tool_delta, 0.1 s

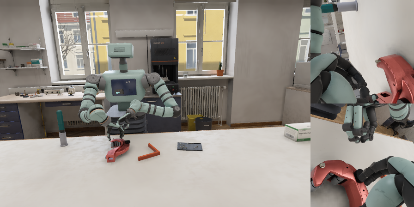R -252 432 1021, 0 100 0, 84 0 55, 56, tips 13 5 104, 18 73 105, 3 74 105. L -219 414 1101, 10 66 -75, 99 3 16, 0, tips 14 -31 89, 16 -49 91, 6 -36 61. Base. Camera 515, -1 22 98, 100 3 0

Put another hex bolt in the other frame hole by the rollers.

R500500500500500500499t500501500i500500500 L495526507494517495502t500502502i500499501m500500501
